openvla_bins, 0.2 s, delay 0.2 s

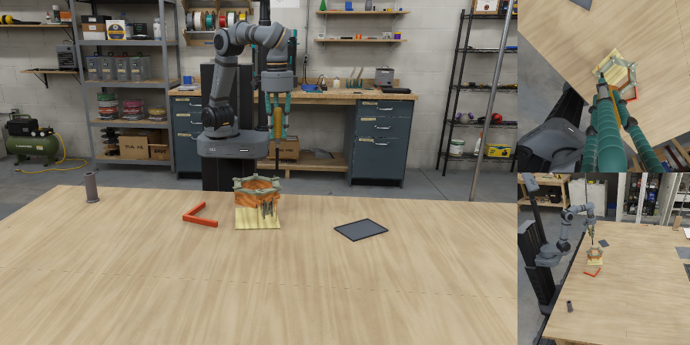R 62 -128 1269, 2 95 31, 6 31 -95, 30. Base. Camera 595, 0 -94 -33

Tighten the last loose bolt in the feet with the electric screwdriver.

128 128 128 128 127 128 40 128 128 128
